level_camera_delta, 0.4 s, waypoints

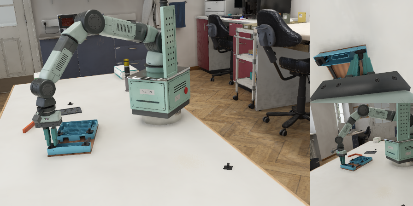R -443 535 1266, 1 100 0, -100 1 -6, 15. Camera 1347, -2 30 95, 100 6 0

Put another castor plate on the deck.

R615468421485470497515
